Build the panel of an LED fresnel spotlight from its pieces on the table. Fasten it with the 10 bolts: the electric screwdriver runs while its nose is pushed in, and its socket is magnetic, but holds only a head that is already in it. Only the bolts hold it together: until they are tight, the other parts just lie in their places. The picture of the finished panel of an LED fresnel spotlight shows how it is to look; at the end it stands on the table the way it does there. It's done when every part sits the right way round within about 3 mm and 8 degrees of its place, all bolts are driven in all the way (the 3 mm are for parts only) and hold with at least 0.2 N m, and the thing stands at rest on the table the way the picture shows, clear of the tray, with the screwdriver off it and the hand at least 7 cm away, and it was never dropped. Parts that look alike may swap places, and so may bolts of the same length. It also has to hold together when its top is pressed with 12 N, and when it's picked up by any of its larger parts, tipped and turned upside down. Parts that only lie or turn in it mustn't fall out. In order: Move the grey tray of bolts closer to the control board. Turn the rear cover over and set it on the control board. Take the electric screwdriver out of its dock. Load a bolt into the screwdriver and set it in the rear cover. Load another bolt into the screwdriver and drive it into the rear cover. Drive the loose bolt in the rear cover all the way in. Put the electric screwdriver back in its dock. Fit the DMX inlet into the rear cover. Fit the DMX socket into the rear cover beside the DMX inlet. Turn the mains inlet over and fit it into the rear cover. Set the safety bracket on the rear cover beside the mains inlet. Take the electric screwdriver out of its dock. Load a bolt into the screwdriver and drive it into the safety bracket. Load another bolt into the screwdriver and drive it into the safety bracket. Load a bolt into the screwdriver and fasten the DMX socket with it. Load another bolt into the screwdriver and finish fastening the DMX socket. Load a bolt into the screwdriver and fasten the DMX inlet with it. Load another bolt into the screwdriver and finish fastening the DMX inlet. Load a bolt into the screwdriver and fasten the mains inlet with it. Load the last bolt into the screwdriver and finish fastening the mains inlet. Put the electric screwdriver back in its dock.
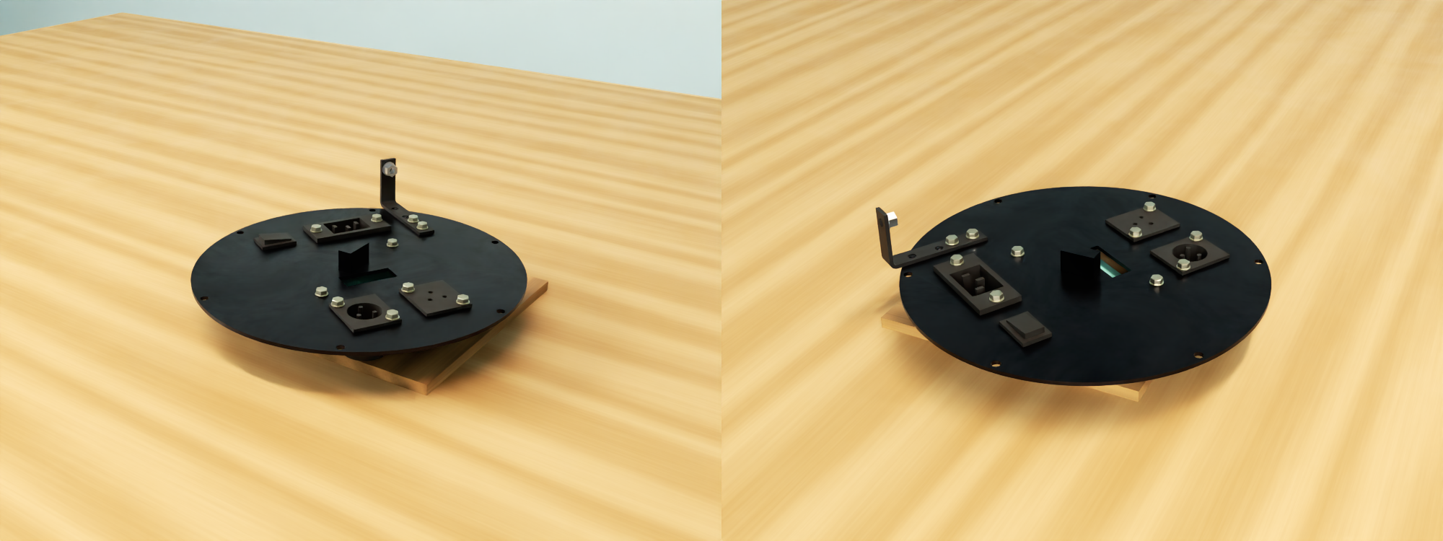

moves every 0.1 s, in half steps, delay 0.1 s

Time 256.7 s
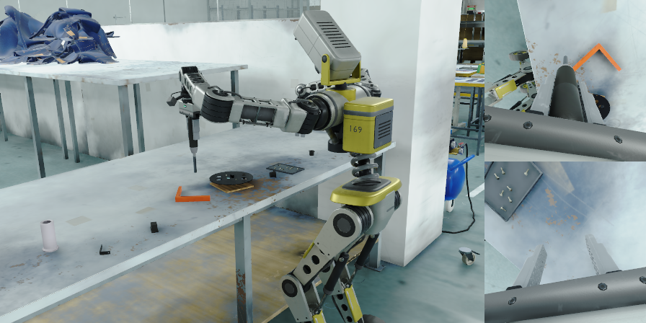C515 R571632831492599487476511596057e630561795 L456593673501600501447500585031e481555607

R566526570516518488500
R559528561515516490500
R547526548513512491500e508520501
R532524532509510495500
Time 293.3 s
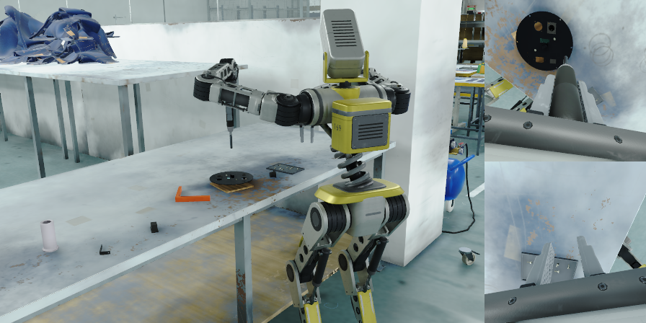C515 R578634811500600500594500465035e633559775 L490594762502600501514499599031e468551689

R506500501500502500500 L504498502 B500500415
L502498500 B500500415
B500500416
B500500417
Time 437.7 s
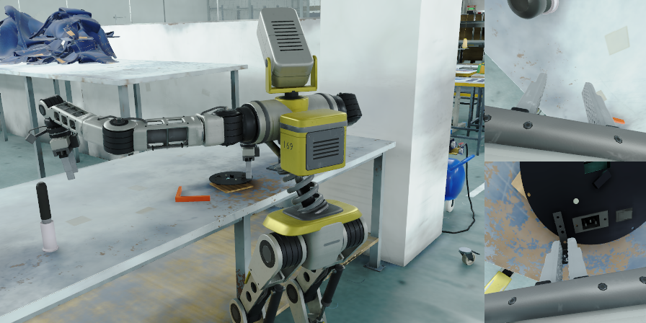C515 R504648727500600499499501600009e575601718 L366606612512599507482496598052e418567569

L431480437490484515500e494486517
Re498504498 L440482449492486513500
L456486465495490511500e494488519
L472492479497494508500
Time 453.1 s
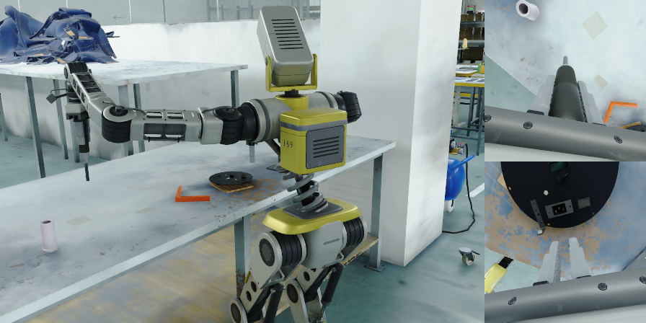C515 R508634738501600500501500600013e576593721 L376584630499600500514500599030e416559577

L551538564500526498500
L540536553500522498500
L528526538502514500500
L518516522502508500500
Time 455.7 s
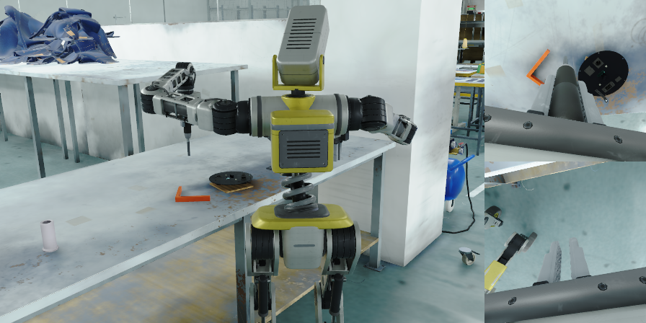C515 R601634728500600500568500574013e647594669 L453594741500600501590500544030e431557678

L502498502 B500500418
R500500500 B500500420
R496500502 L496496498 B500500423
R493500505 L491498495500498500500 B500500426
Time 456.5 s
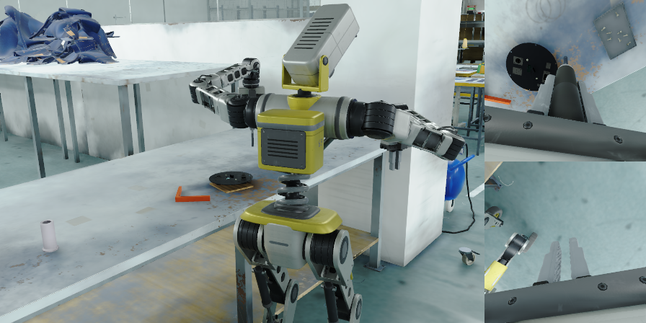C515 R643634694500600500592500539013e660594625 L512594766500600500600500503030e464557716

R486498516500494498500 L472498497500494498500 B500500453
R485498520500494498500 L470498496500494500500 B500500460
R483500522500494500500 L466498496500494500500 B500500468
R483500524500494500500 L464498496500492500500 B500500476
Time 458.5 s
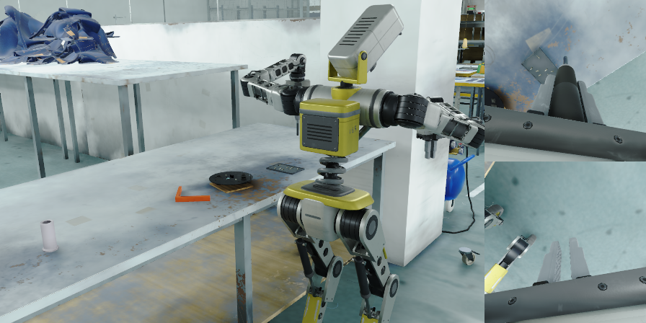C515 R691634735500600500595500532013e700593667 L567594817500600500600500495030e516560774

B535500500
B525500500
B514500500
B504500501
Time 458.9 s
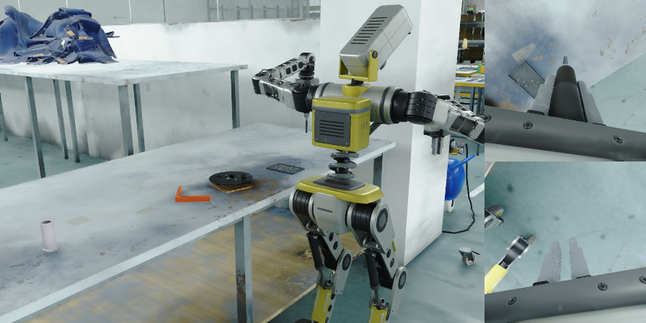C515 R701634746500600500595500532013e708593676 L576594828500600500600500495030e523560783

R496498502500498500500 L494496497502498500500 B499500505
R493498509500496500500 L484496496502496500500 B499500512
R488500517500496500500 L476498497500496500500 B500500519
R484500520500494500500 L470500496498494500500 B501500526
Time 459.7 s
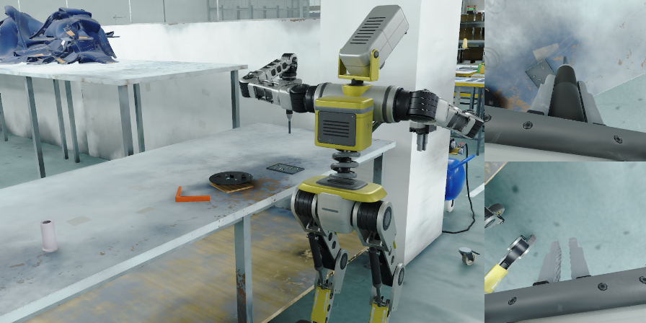C515 R687634762500600499588501547013e703592693 L551594823501600501599499512030e506562771

R484500516500494500500 L473498491500496500500 B500500555
R484500514 L477496489500496502500 B500500560
R482498512502496500500 L477498489500494502500 B500500565
R483500510502496500500 L479498489500496500500 B500500569
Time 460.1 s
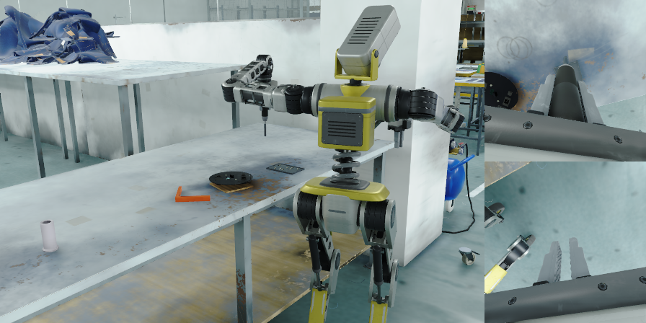C515 R667634780500600499577500564013e695592715 L521594811500600501595500532030e488563751

R485500508500496500500 L481498488500496498500 B500500572
R485500506500496500500 L485498488500496500500 B500500575
R485500506500496500500 L487498488 B500500579
R489500505 L487498488500498500500 B500500581
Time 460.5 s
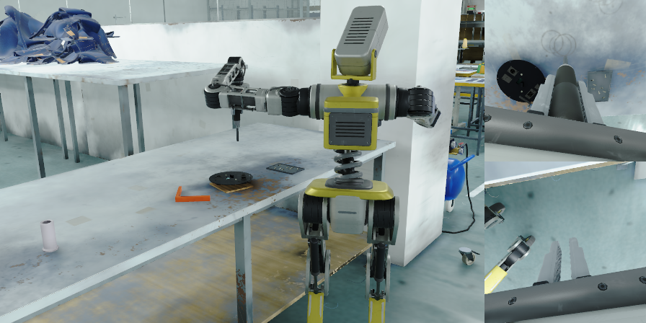C515 R638634794500600500558500581013e681591737 L489594789500600501584499555030e472564723

R490498503500498500500 L491498489500496500500 B500500582
R492498501 L495498491 B500500583
R494500501502498500500 L497498494 B500500584
L496498496 B500500584
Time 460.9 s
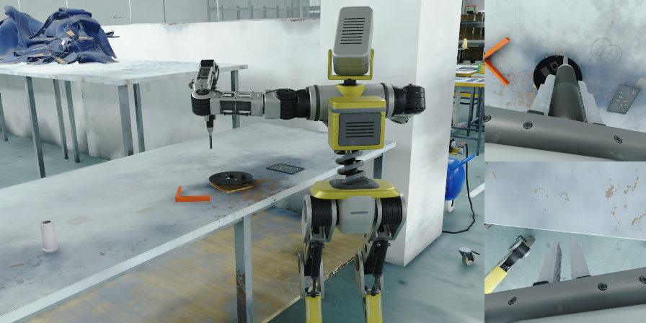C515 R600634802501600499531500595013e654591762 L460594752500600500564500577030e463565680

B500500584
B500500583
R504500500 L504498504 B500500581
R506500501 L503498506 B500500578
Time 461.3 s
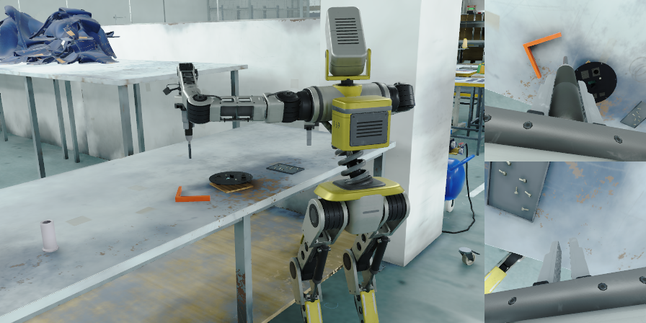C515 R567634799501600500506500600013e630591774 L444594715500600500542500591030e465565647

R510500501500502500500 L505498511500502500500 B500500575
R510498503 L503498512 B500500572
R510498503500504500500 L502498514500502500500 B500500569
R512500503 L502496514500504500500 B500500565
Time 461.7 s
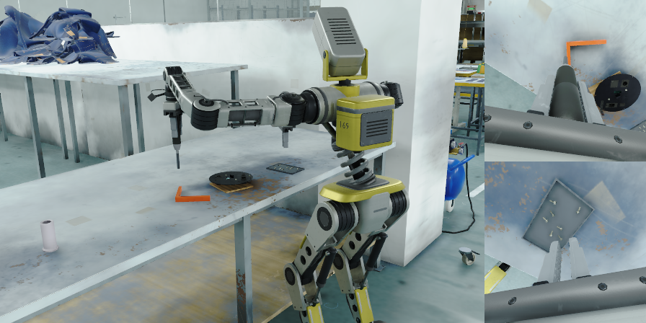C515 R544634792501600500487500599013e613591779 L439594686500600500524500597030e471564626

R515500506500502500500 L502496518500504500500 B500500560
R517500510500504500500 L501498522500504500500 B500500555
R517500510500506502500 L499498524500504500500 B500500550
R517500510 L499498524500504500500 B500500544
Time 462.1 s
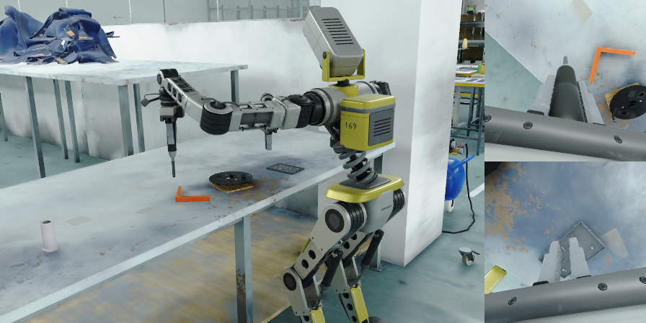C515 R523634781501600501470500595013e593591782 L439594658500600500507500600030e482563604

R519500512500504500500 L499498526500504500500 B500500538
R520500515500506500500 L497498528500506500500 B500500532
R520502516500506500500 L494498530500506500500e490488517 B500500526
R520500515498506500500e518508504 L496498532500506502500 B500500519
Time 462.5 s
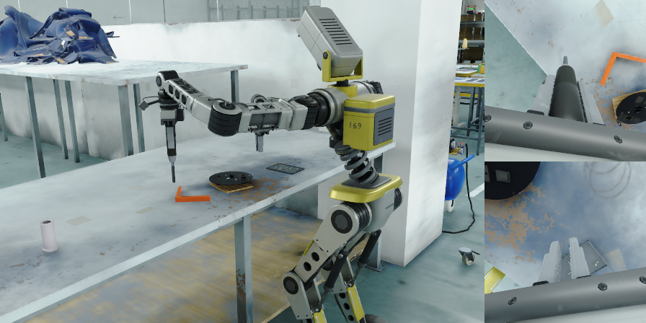C515 R516634776500600501463499593013e586592784 L440594647500600501499499600030e487562596

R522500517500506500500 L496498532500506502500 B500500512
R522502517500506500500 L496498534500506500500 B500500505
R520500516500506500500 L494498532500506500500
R517500512 L497498526
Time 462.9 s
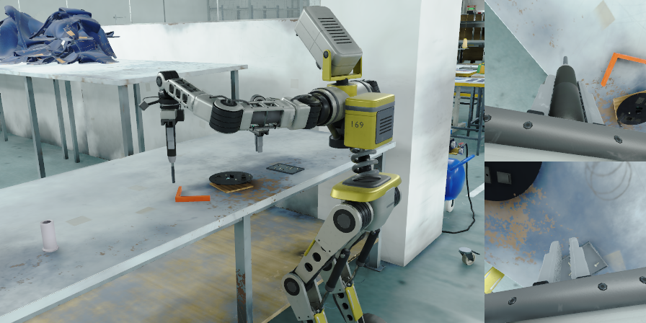C515 R517634777500600500464500593013e588593785 L440594649500600501501499600030e486560599

R511500507500502500500 L498498514500502500500
R506500503 L499496506
hold
hold
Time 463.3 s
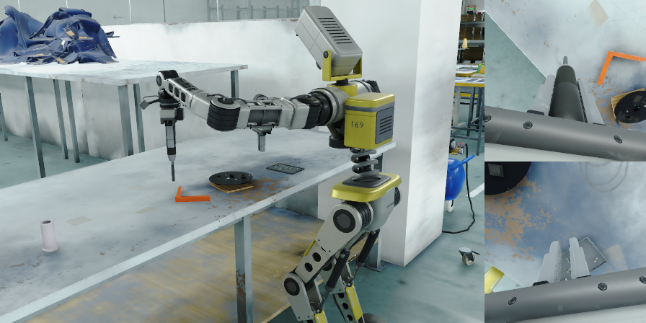C515 R519634778500600500466500594013e590593786 L440594652500600500502500600030e485559600

hold
L500498502
hold
L500498500
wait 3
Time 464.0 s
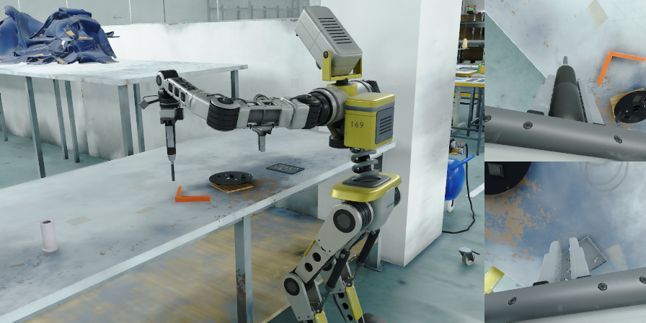C515 R519634778500600500466500594013e590593786 L439594653499600501502499600030e485559600

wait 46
R500500500500500500495
R504500500500508500500 L507498509
R508502501500520502500 L514500518
R514506504498536502500 L526502535
R517510506496552502500 L536502551500502500500
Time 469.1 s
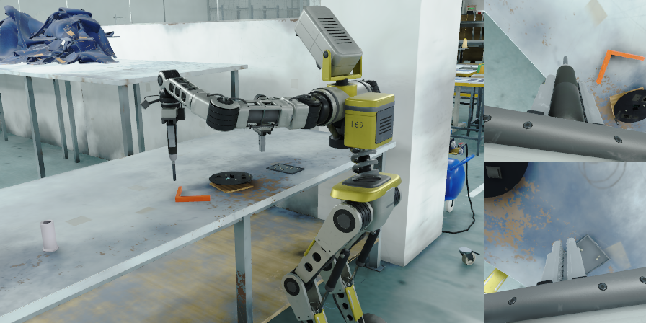C515 R520634778499600500472499596007e591594786 L441594654499600500502500600030e485559600

R523512509496568504500 L547504566
R529516509494580503500 L555506577500502500500
R531516512494586501500 L559506582500504500500
R531516512492588501500 L559504582
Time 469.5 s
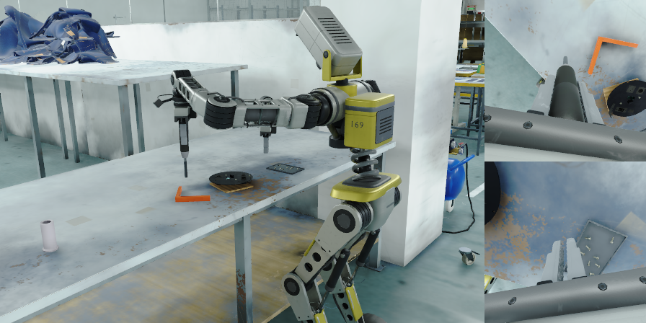C515 R525637780497600498521503598007e597598787 L451596668499600500504500600030e482559606

R531516510492588501500 L559504583e482486552
R533516510492588501500 L558504587500502498500
R533516508490586499500 L556506587500504500500
R529516508488586499500e534524488 L558508585
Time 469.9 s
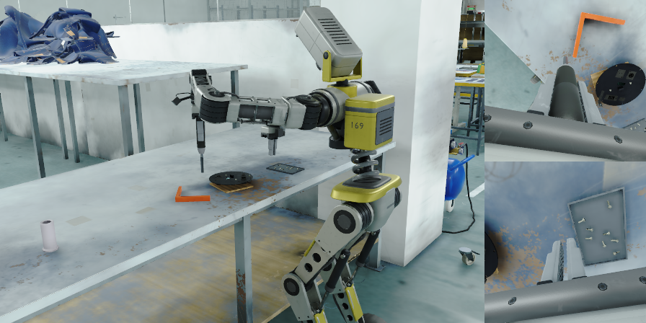C515 R532641782493600495577508564007e606603787 L463597687500600500506500600030e478557617

R529516508488588497500 L559508583502502500500
R531516510488588497500 L561506584502502500500
R531516510488588497500 L559506583500502500500
R531516510486586496500 L557504583500504500500
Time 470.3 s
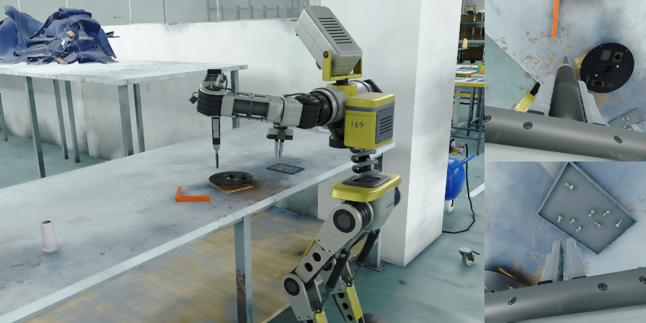C515 R538644784490599492599510502007e613608785 L476599705499600501508499600030e475555634

R529516508486582496500 L556504585
R529518508487578494500 L556504585
R523520507489564495500 L558504585502502500500
R517520506490546497500 L558502585502504500500
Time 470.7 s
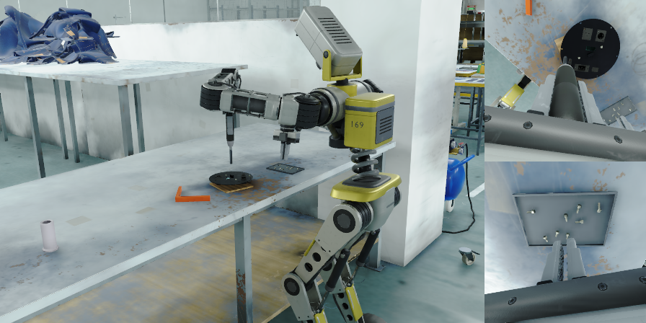C515 R546648786487598489578503438007e622613782 L491601726500600501510500600030e478553658

R512516503494528499500 L559502583500504500500
R506510503498514500500 L559504580
L557508579500502500500
R500502500 L555508579502502500500
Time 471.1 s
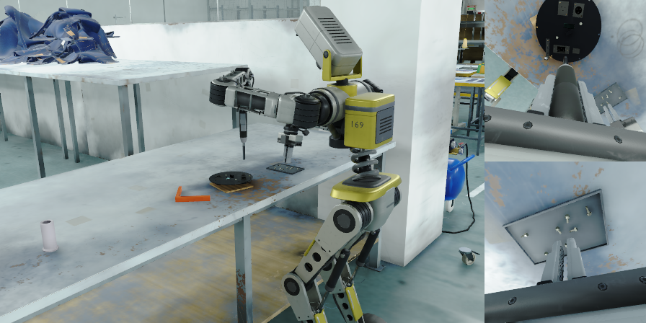C515 R548651787485598488565500424007e624614781 L504602745500600500512500599030e486553677

L550506572502502500500
R500500500500500500500 L543504562502502500500
L531504544
L521502529500502500500
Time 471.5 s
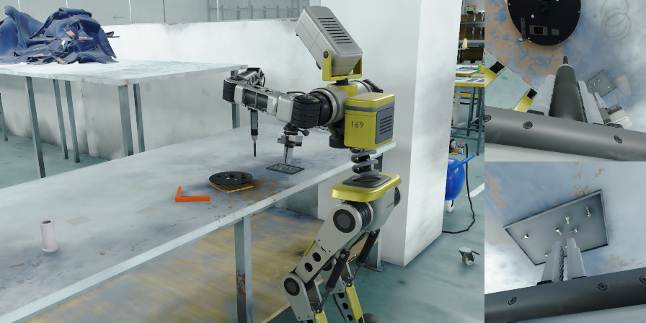C515 R548651787485598488565500424007e624614781 L513603758500600501513499599030e494554688

L510500515
hold
L500498500
hold
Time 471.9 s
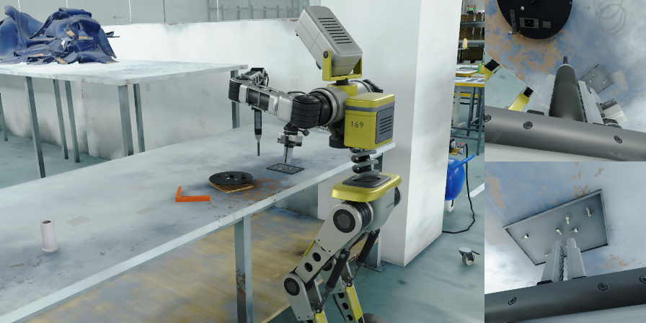C515 R548651787485598488565500424007e624614781 L516604762500600501514499599030e498554692

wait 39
R500506500500502500500
R498512502500506500500
R495520505500508500500
R493526505500508500500
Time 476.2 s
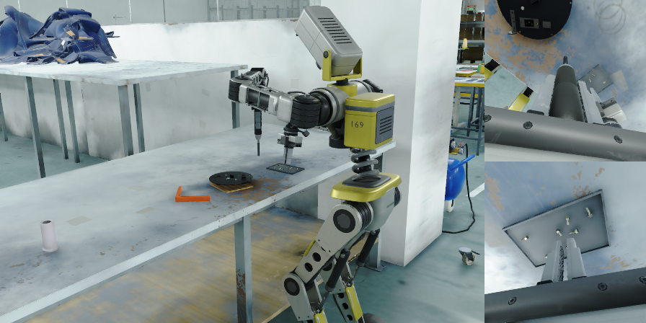C515 R548653787485598488564500423007e624615780 L516604762500600501514499599030e498554692

R494524503
R496518502500504500500
R498512500500502500500
R500508500
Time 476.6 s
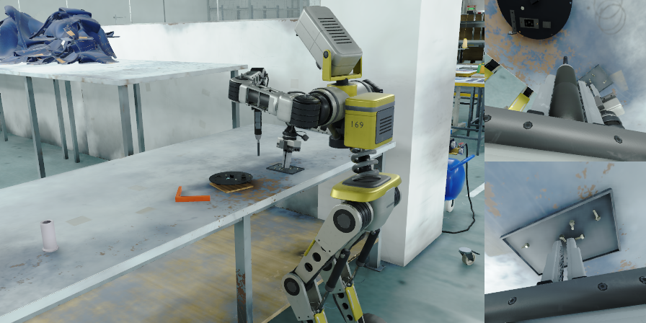C515 R546658788485598489560500420007e624616779 L516604762500600501514499599030e498554692

hold
hold
R500506500500500500493
hold
hold
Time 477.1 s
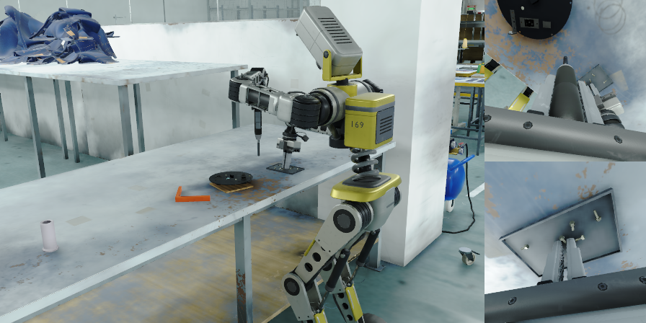C515 R546658788485598489560500420002e624616779 L516604762500600501514499599030e498554692

hold
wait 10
R500502500e499506494
R500496500
R500486500500494502500
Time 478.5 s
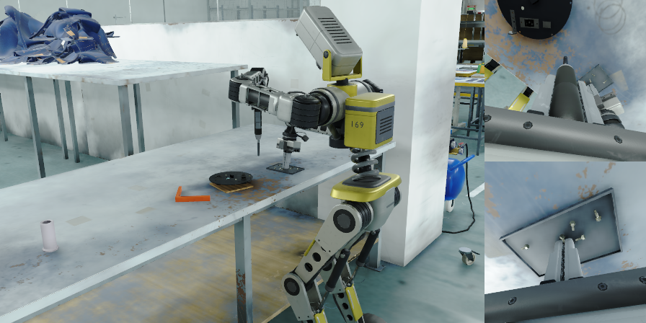C515 R546658788485598489560500420002e623617778 L516604762500600501514499599030e498554692

R496474496499482506500
R491468491499466512500
R485468488498448520500
R482470486499434526500
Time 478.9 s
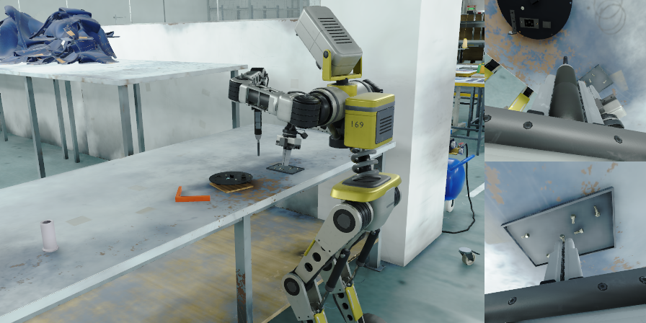C515 R545653787482597486570503429002e624615780 L516604762500600501514499599030e498554692

R480474484502426532500
R478478481506422537500
R476480481507422541500
R476484479509422543500
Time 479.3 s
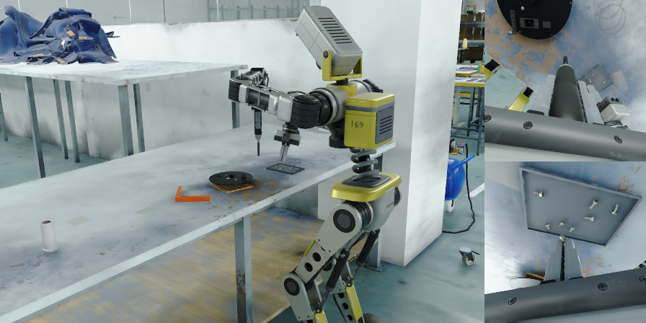C515 R541648784471592475594523475002e625613782 L516604762500600501514499599030e498554692

R478486481513424546500
R478488481516426548500e503510492
R478490481518428550500
R478492479520432553500
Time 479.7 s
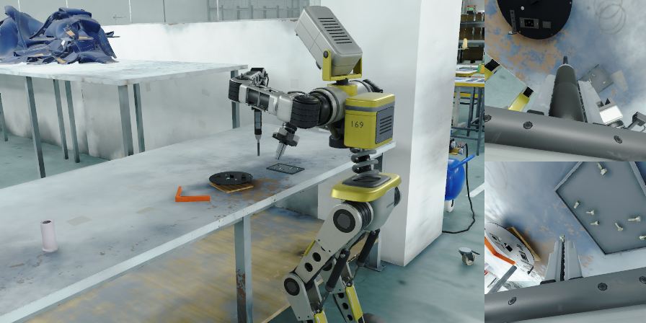C515 R536644780459583462579553531002e626613781 L516604762500600501514499599030e498554692

R478492479521434557500
R478496479523436559500
R478498481527440562500
R478500483529442562500
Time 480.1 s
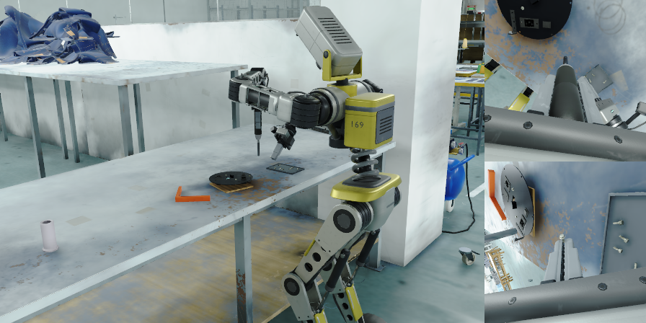C515 R530643775448569449519567572002e626617778 L516604762500600501514499599030e498554692

R478502481531446564500
R478504483532450566500
R478506481534452569500e483528472
R476506481532458566500
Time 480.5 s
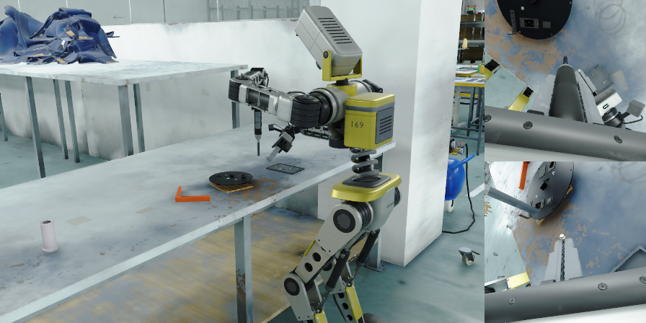C515 R525643771440554441459543581002e624622773 L516604762500600501514499599030e498554692

R475508477530466556500 L500498500
R473506475523476545500
R473504475517484530500
R477502477510492517500
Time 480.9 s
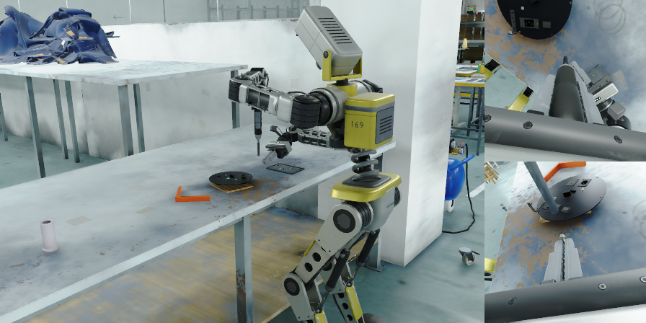C515 R520645766436542436433509573002e620625769 L516604762500600501514499599030e498554692

R482500482
R489500489
R495500495
hold
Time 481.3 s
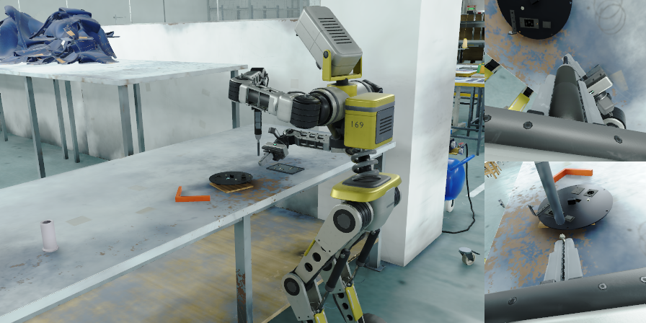C515 R516645762435540435430500571002e618626768 L516604762500600501514499599030e498554692

hold
hold
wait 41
L500500500
L500504500
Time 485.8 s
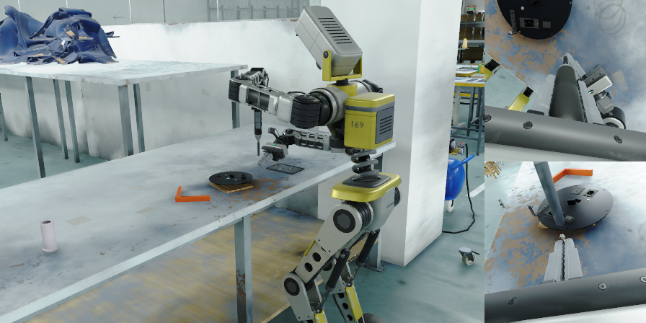C515 R516645762435540435430500571002e617626768 L516604762500600501514499599030e498554692

L500510500
L500516500
L500518500
L500514500
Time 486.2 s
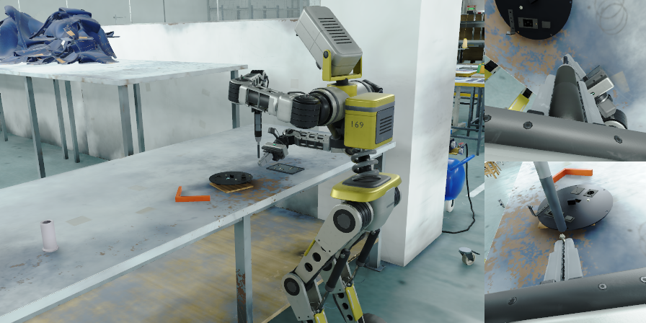C515 R516645762435540435430500571002e617626768 L516608762500600501514499599030e498556692

R500498500 L500510500
R500500500 L502506500
hold
hold
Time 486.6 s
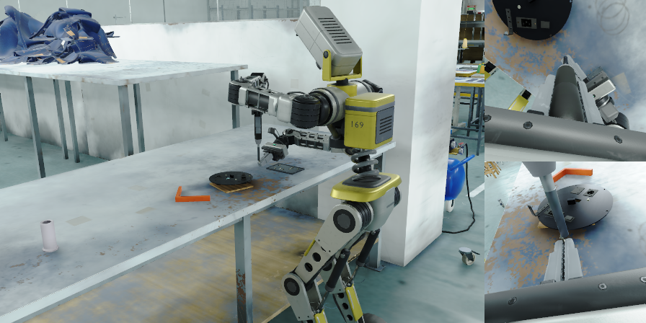C515 R516645762435540435430500571002e617626768 L516609763500600501514499599030e498557692

R500496500 L500500500
hold
hold
R500498500500498502500
hold
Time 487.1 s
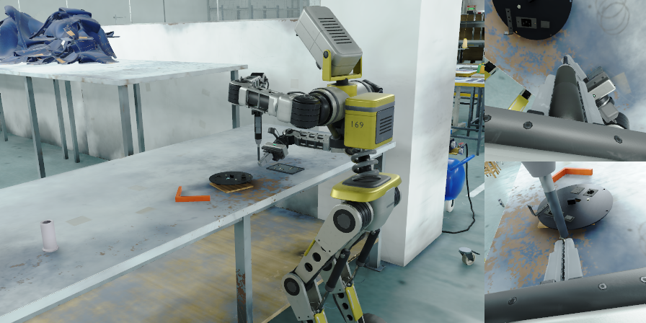C515 R516645762435540435430500571002e617626768 L516609763500600501514499599030e498557692

hold
L502500498
L506500497
L507500495
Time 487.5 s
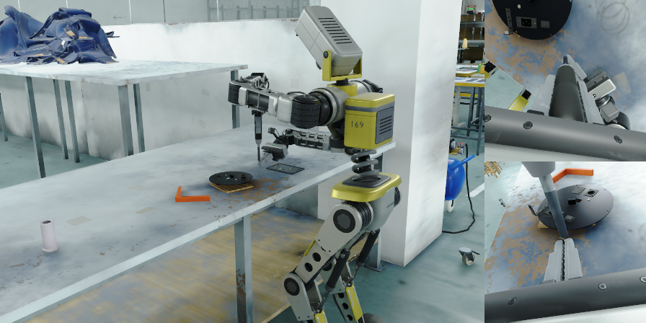C515 R516645762435540435429500570002e617626768 L516609762500600501514499599030e498557692

L504500496
L500500498
L500500498
L498498500
